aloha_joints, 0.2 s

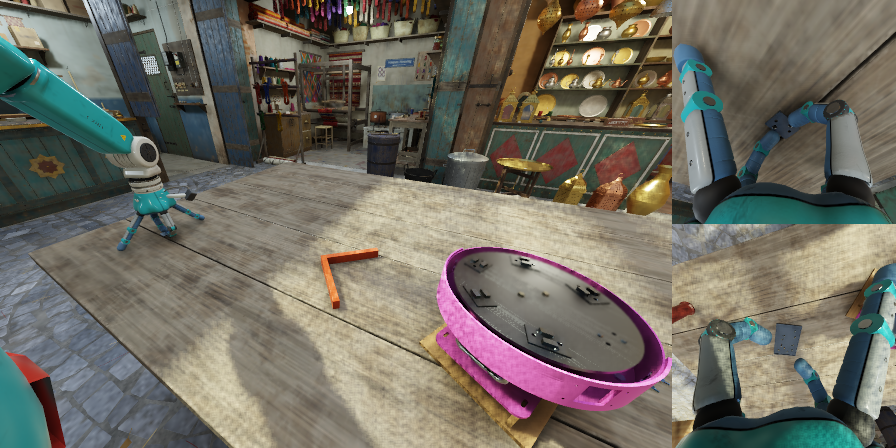R joints 62 80 -46 125 98 -97 22, 366 -323 279, 1 -1 -100, 79 61 0, 38, tips 0 -26 111, 97 0 108, 0 26 112, -96 0 108. L joints 46 83 -100 57 -50 46 -123, 314 714 3, 0 0 -100, 1 -100 0, 18, tips 0 15 111, 93 0 112, 0 -16 111, -96 0 109. Torso joints 467. Base. Head 35 30. Camera 151 51 325, 71 49 -50, 57 -82 0
[0.809, 1.456, -1.745, 0.986, -0.865, 0.794, -2.147, 0.14, 0.000, 0.015, 0.111, 0.093, 0.000, 0.112, 0.000, -0.016, 0.111, -0.096, 0.000, 0.109, 1.077, 1.395, -0.806, 2.177, 1.705, -1.694, 0.382, 0.30, 0.000, -0.026, 0.111, 0.097, 0.000, 0.108, 0.000, 0.026, 0.112, -0.096, 0.000, 0.108, 0.467, 0.000, 0.000, 0.000, 0.605, 0.519]

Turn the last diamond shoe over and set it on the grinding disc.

[0.806, 1.456, -1.744, 0.987, -0.863, 0.793, -2.149, 0.02, 0.000, 0.013, 0.110, 0.091, 0.000, 0.114, 0.000, -0.011, 0.109, -0.090, 0.000, 0.114, 1.077, 1.395, -0.806, 2.178, 1.705, -1.694, 0.382, 0.30, 0.000, -0.026, 0.112, 0.096, 0.000, 0.109, 0.000, 0.025, 0.111, -0.096, 0.000, 0.109, 0.467, 0.000, 0.000, 0.000, 0.603, 0.519]
